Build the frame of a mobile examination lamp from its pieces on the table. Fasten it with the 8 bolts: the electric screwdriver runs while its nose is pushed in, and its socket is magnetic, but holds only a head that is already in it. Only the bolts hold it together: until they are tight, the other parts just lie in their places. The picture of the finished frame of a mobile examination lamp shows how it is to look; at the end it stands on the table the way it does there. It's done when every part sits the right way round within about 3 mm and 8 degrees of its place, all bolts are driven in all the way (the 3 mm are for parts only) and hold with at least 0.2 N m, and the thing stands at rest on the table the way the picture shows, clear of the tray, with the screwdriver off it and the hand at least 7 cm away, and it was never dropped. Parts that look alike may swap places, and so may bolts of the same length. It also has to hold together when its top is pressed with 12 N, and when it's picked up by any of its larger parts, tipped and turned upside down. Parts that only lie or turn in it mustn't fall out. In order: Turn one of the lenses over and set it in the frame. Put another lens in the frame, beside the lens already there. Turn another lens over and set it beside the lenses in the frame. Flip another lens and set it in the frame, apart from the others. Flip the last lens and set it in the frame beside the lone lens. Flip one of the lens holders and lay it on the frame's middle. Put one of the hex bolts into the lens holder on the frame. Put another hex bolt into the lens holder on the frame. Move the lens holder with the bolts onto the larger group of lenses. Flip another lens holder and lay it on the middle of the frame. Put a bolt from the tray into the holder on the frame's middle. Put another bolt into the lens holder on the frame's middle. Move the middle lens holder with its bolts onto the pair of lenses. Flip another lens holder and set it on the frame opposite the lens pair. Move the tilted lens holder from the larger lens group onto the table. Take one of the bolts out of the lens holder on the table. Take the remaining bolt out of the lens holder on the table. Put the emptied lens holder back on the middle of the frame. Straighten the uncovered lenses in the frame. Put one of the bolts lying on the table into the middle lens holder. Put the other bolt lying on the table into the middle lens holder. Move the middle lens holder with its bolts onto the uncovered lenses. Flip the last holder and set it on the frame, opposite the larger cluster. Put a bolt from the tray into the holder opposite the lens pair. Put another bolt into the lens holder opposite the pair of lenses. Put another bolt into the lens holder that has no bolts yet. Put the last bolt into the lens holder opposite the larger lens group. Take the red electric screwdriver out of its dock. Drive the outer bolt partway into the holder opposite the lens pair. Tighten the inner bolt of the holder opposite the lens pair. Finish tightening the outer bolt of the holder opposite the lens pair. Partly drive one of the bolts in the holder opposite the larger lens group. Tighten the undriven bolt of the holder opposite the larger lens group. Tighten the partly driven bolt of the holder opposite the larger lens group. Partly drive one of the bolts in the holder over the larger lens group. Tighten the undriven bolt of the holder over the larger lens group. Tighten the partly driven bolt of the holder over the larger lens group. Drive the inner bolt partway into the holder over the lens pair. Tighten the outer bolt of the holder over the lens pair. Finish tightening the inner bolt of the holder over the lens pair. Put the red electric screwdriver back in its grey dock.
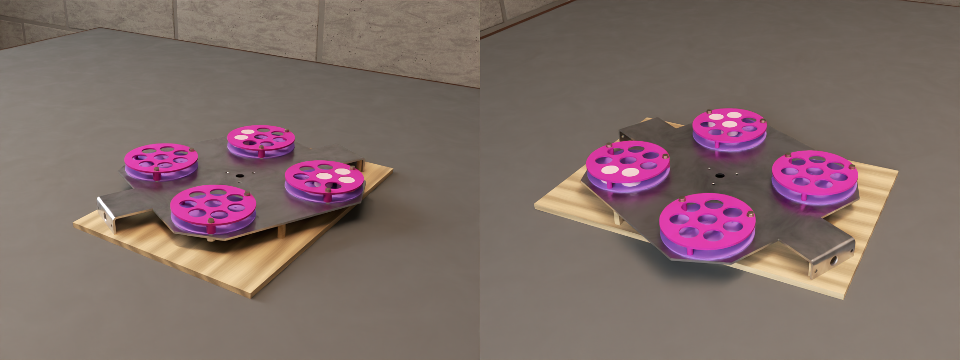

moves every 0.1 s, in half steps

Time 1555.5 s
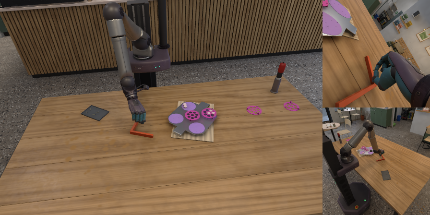C539 R464706471494595469558479422000t518538606i519551608m506544572r490540564l478539557e436580536

R590490494489454515500
R588492495488454514500
R588492498489454513500
R589492500489454513500
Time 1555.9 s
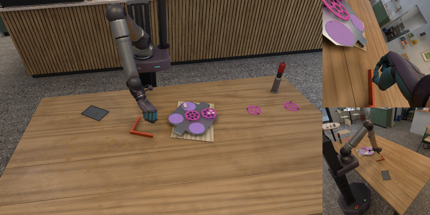C539 R476705470494593463576480438000t517538606i519551608m506544572r490540564l478539557e440581534

R588490503489454513500
R588490505488454511500
R587490508488452511500
R585492512488452511500
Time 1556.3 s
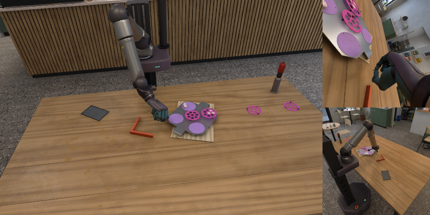C539 R492704470499590456591483463000t517538606i519551608m506544572r490540564l478539557e443581532

R588492515488452511500
R586492517488452511500
R587492518488452511500
R586490519487452509500
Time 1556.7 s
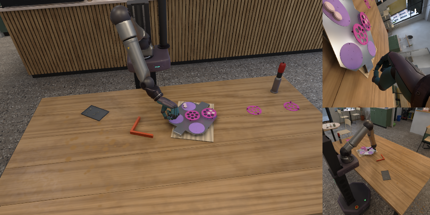C539 R507702472505587451599488489000t517538606i519551608m506544572r490540564l478539557e446583530

R585492522487454509500
R584492528487454509500
R584492528487454509500
R583490529489454508500
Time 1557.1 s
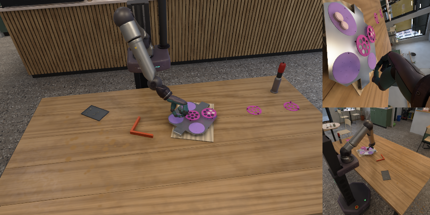C539 R520701475513584447599494515000t517538606i519551608m506544572r490540564l478539557e450584528

R577490528490456507500
R566492526490462507500
R551494520492470506500
R536496516495480504500
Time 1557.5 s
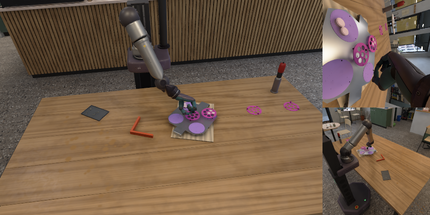C539 R531700479521582447594499534000t517538606i519551608m506544572r490540564l478539557e457584528

R523496511497486502500
hold
hold
hold
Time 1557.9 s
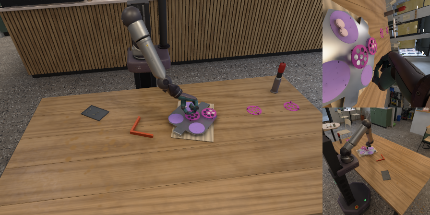C539 R533700480523582447592500539000t517538606i519551608m506544572r490540564l478539557e459584528

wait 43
R498500501
R498502504493500497500e476512490
R498506504488500494500
R497510510479500491500e445534478
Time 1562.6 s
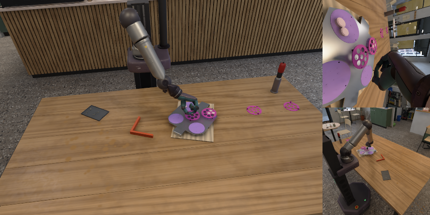C539 R534701480524579444592500539000t517538606i519551608m506544572r490540564l478539557e457585527

R495514514471500487500
R495520516464500484500
R493524515458500483500
R493524510455500483500
